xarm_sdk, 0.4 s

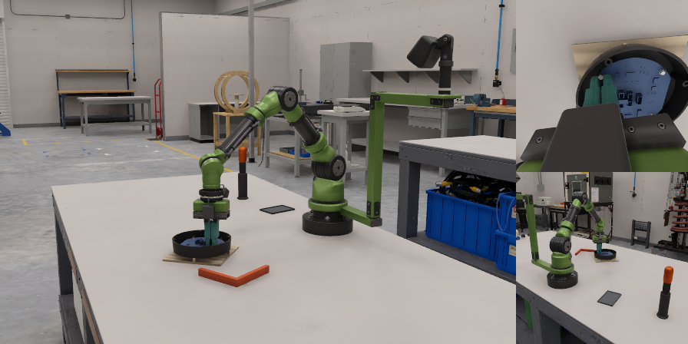R 455 132 47, 3 5 -100, 84 -54 0, 6. Camera 932 1552 513, -39 -90 -17, -92 40 0
arm.set_servo_cartesian([455.0, 132.2, 47.2, -179.8, -3.3, 57.3])
arm.set_gripper_position(55)

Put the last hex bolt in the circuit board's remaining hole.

arm.set_servo_cartesian([455.0, 132.3, 47.1, -179.8, -3.3, 57.3])
arm.set_gripper_position(190)
